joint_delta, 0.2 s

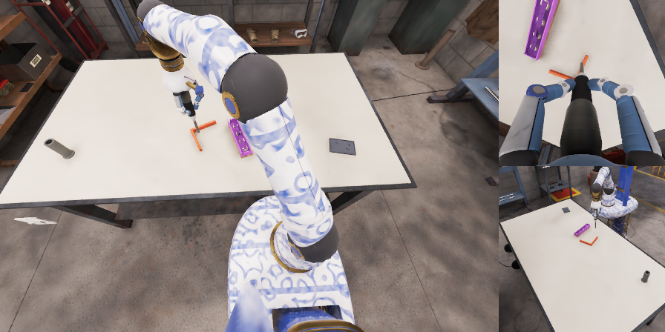R joints -37 33 1 66 -1 81 -70, 491 330 251, 1 1 -100, -31 95 0, 23, tips 0 -20 147, 17 9 146, -17 10 147. Torso joints 454. Base. Camera 6 148 700, 48 -2 -88, -5 -100 0

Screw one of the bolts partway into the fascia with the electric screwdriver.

R500499500499500501500485t499524488i475483482m528482480 B500500500
